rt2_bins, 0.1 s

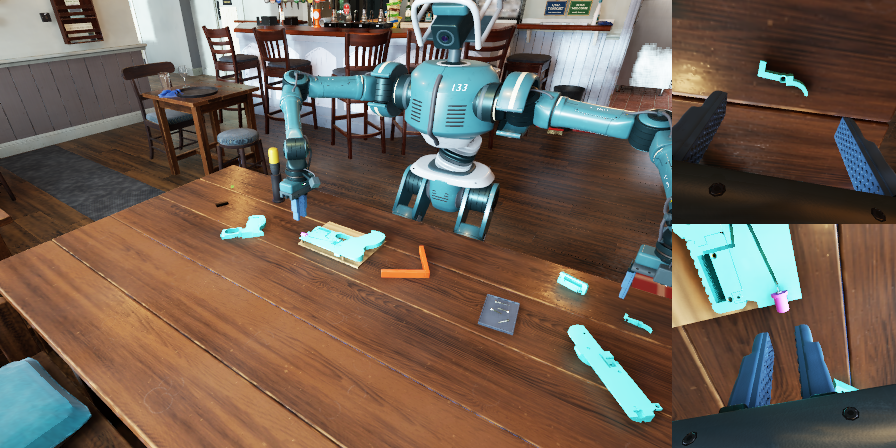R 503 -252 856, 3 1 -100, 100 1 3, 19. L 350 634 839, 0 0 -100, 9 100 0, 89. Base. Camera 1281 476 1443, -69 -52 -51, -59 81 -3

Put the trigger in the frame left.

0 128 128 128 128 128 128 210 128 128 128 128 128 128 50 128 128 128
